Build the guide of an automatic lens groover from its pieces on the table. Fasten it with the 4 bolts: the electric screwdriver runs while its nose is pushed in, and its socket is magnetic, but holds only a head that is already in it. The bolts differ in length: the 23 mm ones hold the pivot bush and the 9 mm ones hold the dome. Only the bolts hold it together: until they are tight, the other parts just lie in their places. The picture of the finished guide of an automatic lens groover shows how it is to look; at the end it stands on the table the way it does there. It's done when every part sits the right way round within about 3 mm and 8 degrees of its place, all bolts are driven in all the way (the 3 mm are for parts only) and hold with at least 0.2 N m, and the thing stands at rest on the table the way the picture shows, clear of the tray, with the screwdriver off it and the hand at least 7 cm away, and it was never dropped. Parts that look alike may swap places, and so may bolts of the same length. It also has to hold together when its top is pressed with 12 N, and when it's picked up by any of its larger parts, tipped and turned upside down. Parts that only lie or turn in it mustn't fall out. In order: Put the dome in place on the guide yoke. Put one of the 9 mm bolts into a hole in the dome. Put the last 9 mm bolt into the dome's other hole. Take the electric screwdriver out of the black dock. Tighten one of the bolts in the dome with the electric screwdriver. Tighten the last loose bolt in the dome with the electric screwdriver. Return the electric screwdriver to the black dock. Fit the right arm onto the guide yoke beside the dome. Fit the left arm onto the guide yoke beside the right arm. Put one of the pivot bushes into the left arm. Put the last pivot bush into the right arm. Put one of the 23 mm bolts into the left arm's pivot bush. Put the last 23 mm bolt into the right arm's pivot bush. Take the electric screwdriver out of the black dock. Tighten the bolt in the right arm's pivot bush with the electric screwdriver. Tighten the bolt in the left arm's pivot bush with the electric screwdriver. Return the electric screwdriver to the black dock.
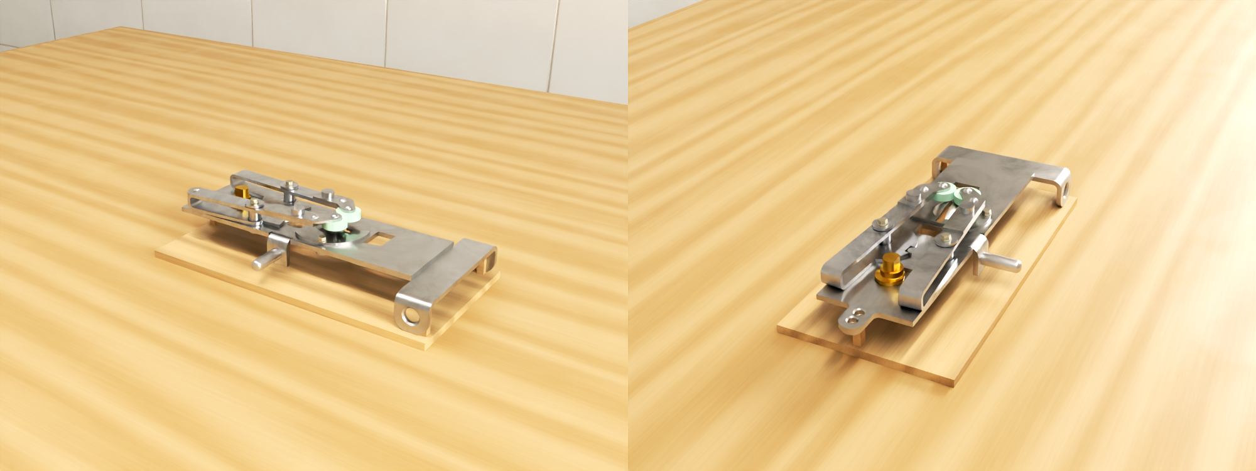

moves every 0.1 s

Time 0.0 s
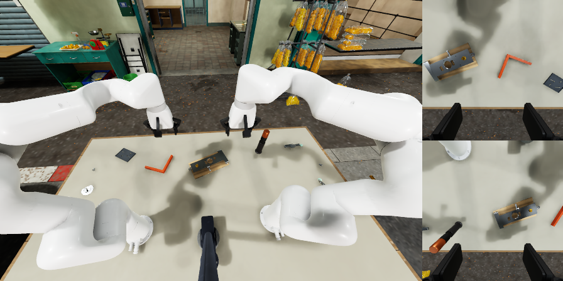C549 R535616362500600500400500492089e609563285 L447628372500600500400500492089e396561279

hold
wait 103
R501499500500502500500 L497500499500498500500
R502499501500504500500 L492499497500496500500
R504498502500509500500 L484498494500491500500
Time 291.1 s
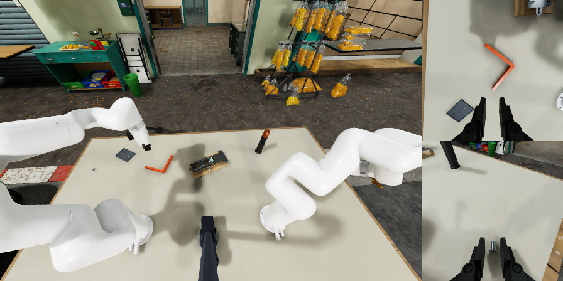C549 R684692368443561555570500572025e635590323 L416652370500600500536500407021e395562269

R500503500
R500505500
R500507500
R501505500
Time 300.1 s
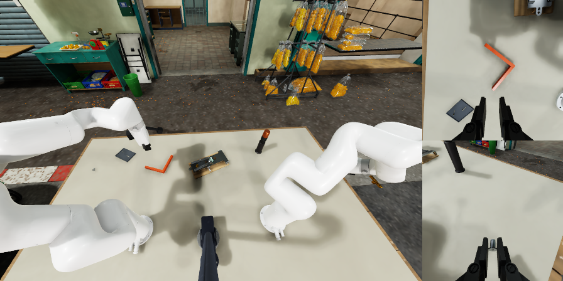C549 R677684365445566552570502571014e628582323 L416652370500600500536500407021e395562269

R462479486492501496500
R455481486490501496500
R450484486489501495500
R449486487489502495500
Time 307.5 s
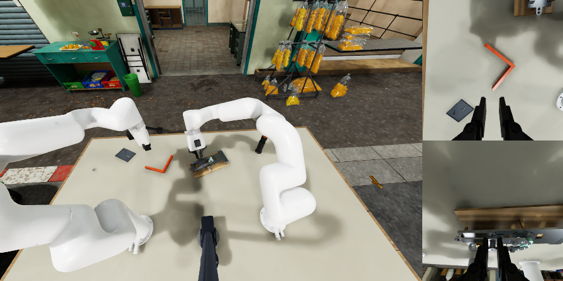C549 R486682374517588456593501537014e559589347 L416652370500600500536500407021e396562269

hold
hold
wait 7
R501501500
R501503500
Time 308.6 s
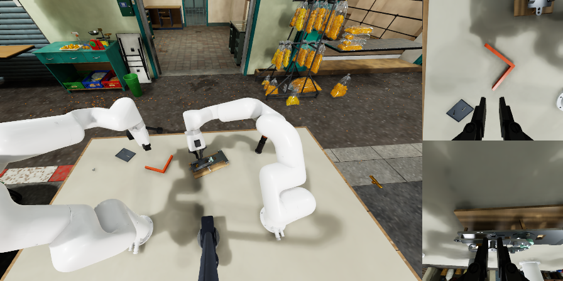C549 R486683374517588456593501537014e559590348 L416652370500600500536500407021e395562269

R501503500
hold
R500501499
hold
hold
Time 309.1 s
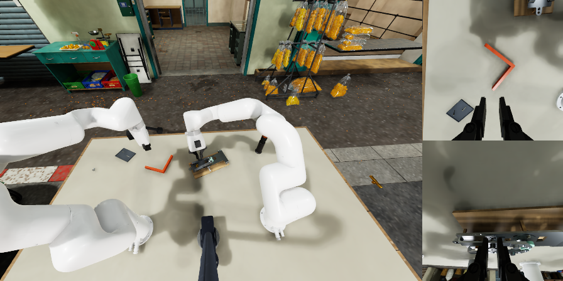C549 R486684373517588456593501537014e559590348 L416652370500600500536500407021e395562269

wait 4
R500500500500500500514
R500500500500500500507
hold
hold
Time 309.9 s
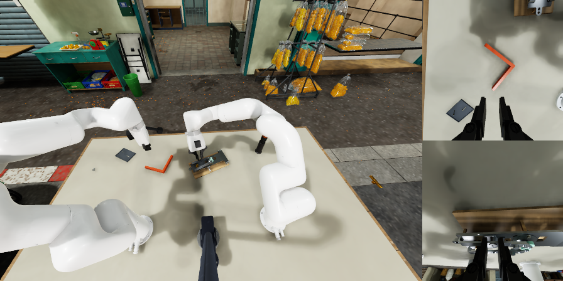C549 R486684373517588456593501537021e559590348 L416652370500600500536500407021e396562269

hold
hold
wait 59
R500498500 L499500498500501500500
R500494500 L497500495500503500500
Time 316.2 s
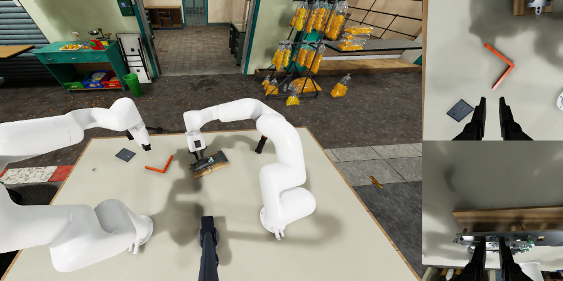C549 R486683373517588456593500537021e559590348 L415652370500600500535500407021e395562269

R501488501 L492499490501505500500
R504480501501500501500 L485498485501508500500
R509470501502500501500 L477497480501512500500
R514461501504500501500 L470498475501516501500
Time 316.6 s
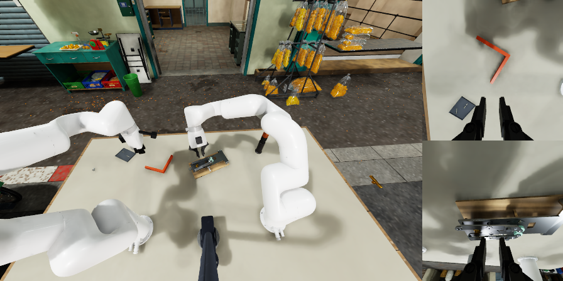C549 R489674374516589458593501537021e562585345 L408651363500600502522502402021e390565261

R519456500505500501500e521471479 L462498472501519501500
R525454501505500502500 L456498472501521501500e480527460
R531457501505500502500 L451500474501522502504
R534458501506500502500 L448504477501522502500
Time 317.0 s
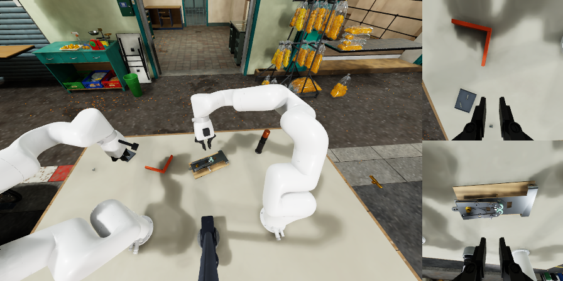C549 R499655374513593466593500536021e571572333 L389651352499600505492504400023e382576245

R537461501506500502500 L447506482501522502500
R543465502505500502500 L446508485501522502497e492521481
R546468502505500502500 L446509488501522503500
R548471501505500502500 L446511491501522503500
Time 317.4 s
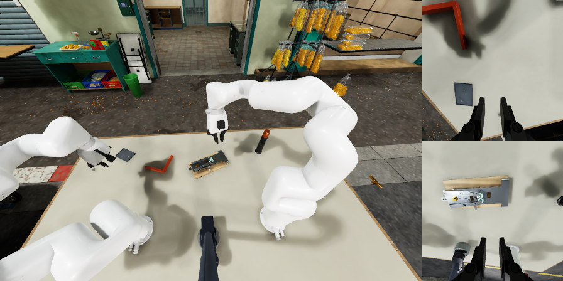C549 R517641375510596474593500537021e576561312 L368654346498600507461506408022e379585236

R549474501506500503500 L447514495501522503500e489513497
R553478502506501503500 L445517498501522503500
R553484500506500502500 L449520502501521503500
R554486501506500502500 L449523505501521504500e480513508
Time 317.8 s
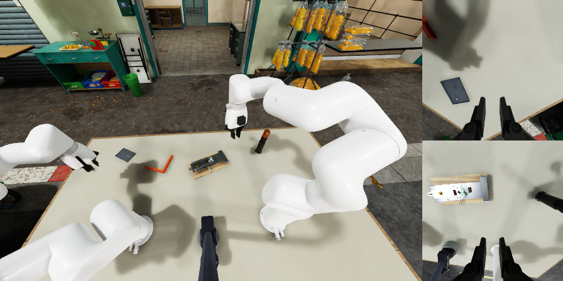C549 R539633375506598483593500537021e572559289 L346662345498600509434505425023e373590236

R553487501506500502500 L452527508501522504500
R556490503506501502500 L455531511501522504504
R555492502506500502500 L459532513502521504500
R555496501506500502500 L465533515501519504500
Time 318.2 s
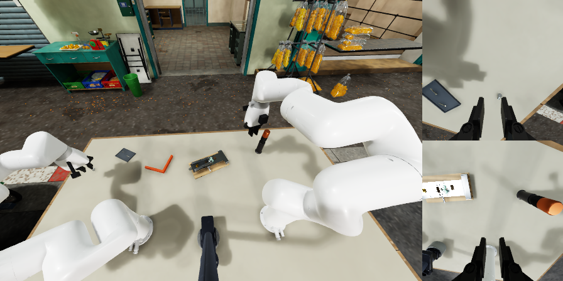C549 R562629376503600492593501537021e570561276 L328675349497599512414503449027e364597241

R553498501506500502500 L470534515501516503497
R543502500505500501500 L480530514501513503500
R536503501504500501500 L484528509501509502500
R524503500503500501500 L492521508501506502500
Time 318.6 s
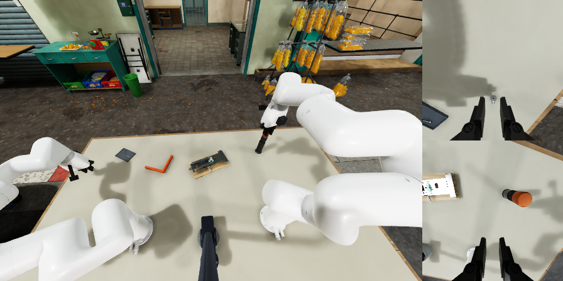C549 R579629376500600498593501537021e569562271 L320687354496599512406501465024e356604247

R514502499 L496515505
R506500500 L499510504501501501500
R502500500 L499506501
hold
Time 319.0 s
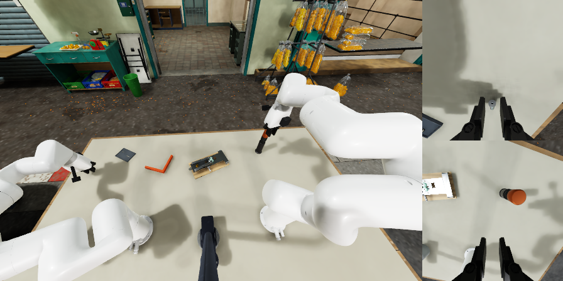C549 R581630376500600499593501536021e569562271 L319691355496599513406501466024e355606249

hold
L500500500
R500500500 Le499503499
hold
hold
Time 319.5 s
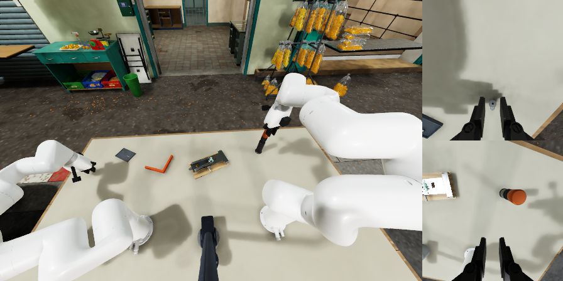C549 R581630376500600499593500537021e569562270 L319691355496599513406500466024e355607248

hold
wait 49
L500502500
L500504500
L500507501
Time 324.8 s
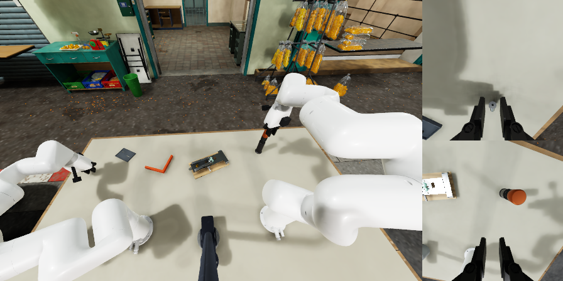C549 R581630376500600499593500536021e569562271 L319692355496599513406500466024e354607248

L500508501
L500508501
L500507500
L500505500
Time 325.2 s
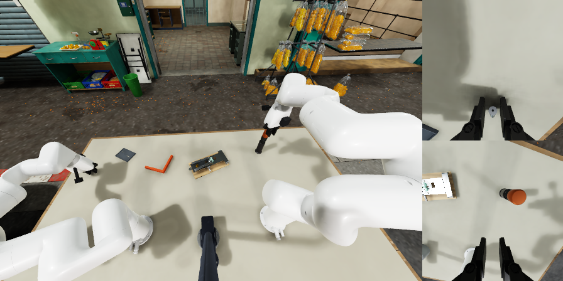C549 R581630376500600499593500536021e569562270 L319695355496599513406500466024e354608249

hold
hold
L501501500
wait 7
L500501500500500500485
hold
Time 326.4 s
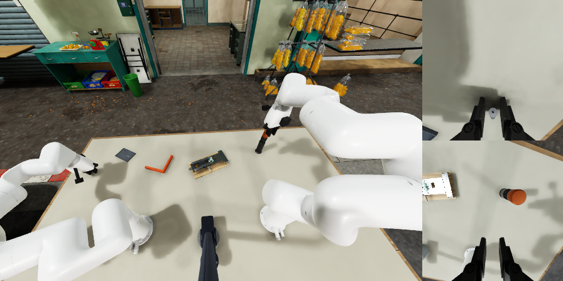C549 R581630376500600499593500536021e569562270 L319695355495599513406500466024e354608249

hold
hold
hold
hold
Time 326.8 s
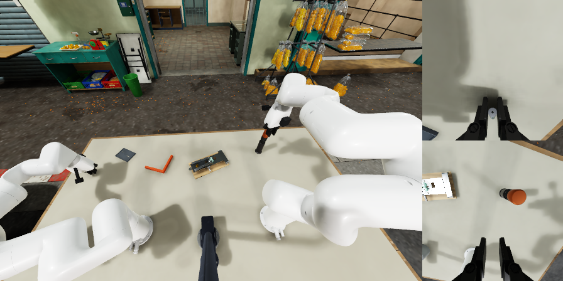C549 R581630376500600499593500536021e569562270 L319695355495599513406500466014e354608249

hold
L499498500500500500495
L499494500
L499490501
L499489501
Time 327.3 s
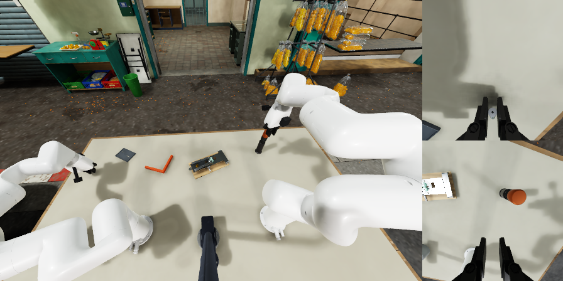C549 R581630376500600499593500536021e569562270 L319693355495599513406500466014e354608249

hold
hold
L500500500
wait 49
L501497500
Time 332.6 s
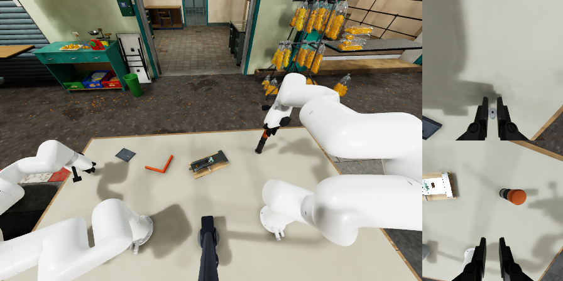C549 R581630376500600499593500536021e569562270 L319692355495599513406500466014e354607249

L502493499500499500500
L505487500500495501500
L509483500501491501500
L515476502502487502500
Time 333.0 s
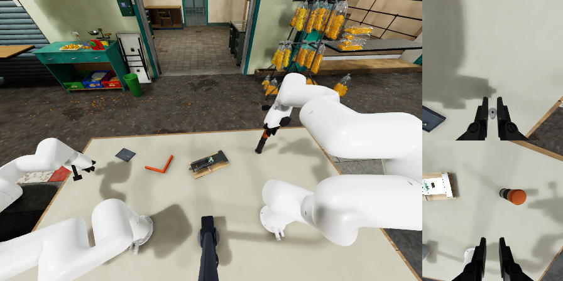C549 R581630376500600499593500536021e569562271 L321688355494599513408500462014e356604248

L520472500502482503500
L528470502503478503500e516478492
L532473501504474503500
L535475500506472503500
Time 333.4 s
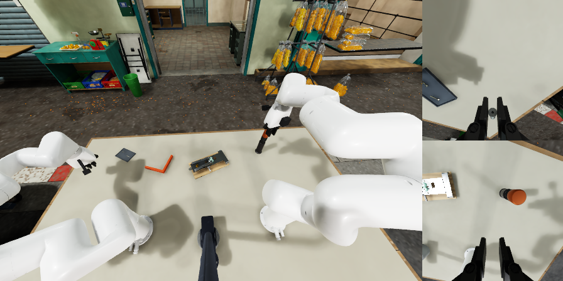C549 R581630376500600499593500536021e569562270 L332675356485598515425498433014e363595245

L538477501507473503500
L540479500507472503500e521480494
L540482500507473503500
L541483501508473503500
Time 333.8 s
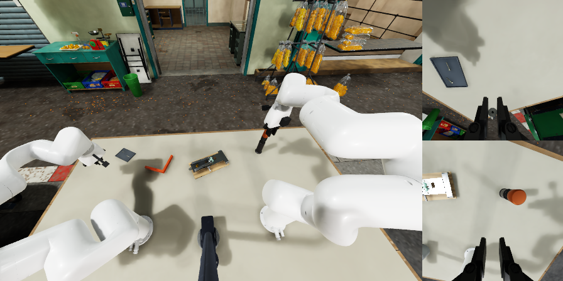C549 R581630376500600499593500536021e569562271 L346667356475595516453503412014e372586242

L542484502509473503500e517485500
L542485502510473503500
L543487502511473503500
L544488502512473502500e512487506
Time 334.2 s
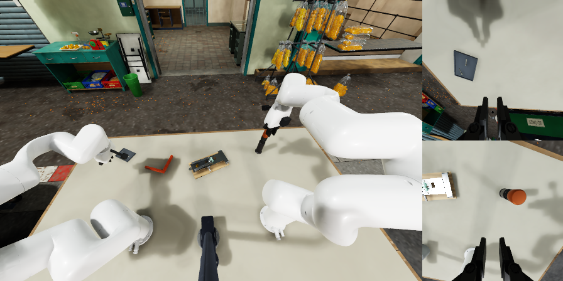C549 R581630376500600499593500536021e569562271 L366660357463591518493516402014e379580243

L544490500513474502500
L543492500514474502500
L543494501514475502500e510484517
L543494503514475502500
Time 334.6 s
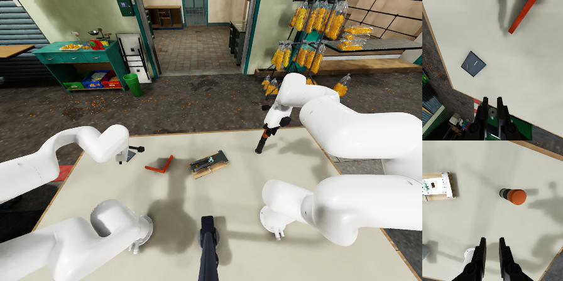C549 R581630376500600499593500536021e569562271 L384657357453586519528535411014e384574247

L544493504515476502500
L543494503516477502500
L545495502517476502500
L545497501517476502500e523482530
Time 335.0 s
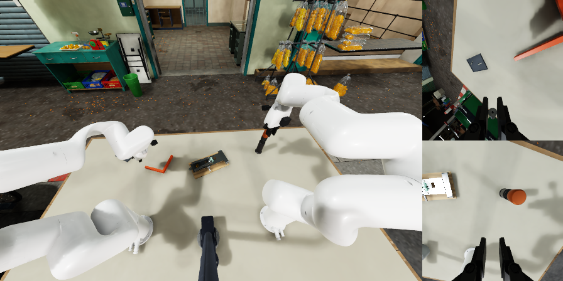C549 R581630376500600499593500536021e569562270 L402654358443579521553555436014e392566258

L544497501518478501500
L544498501519478501500
L545499502519479502500
L544500503519479502500
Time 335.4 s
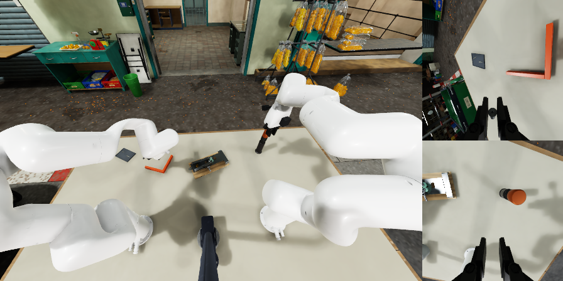C549 R581630376500600499593500536021e569562270 L421654358434572522567569472014e404560270

L545501503520480501500
L544503502521480501500
L544504501522481501500
L545504501523481502500
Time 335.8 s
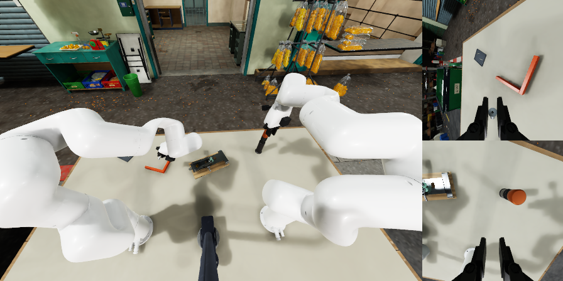C549 R581630376500600499593500536021e569562270 L437654359428565522568573508014e420558282

L545504501523482502500
L545506501523483502500
L545507501524484501500
L544509501524484501500
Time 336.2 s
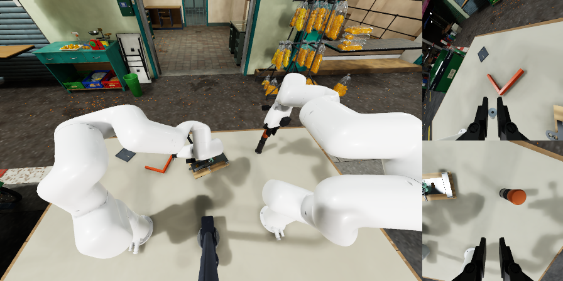C549 R581630376500600499593500536021e569562270 L458657360420555523558563552014e438562293

L544511501524485501500e547522517
L543514501525486502500
L543515501526486502500
L541517501526487501500
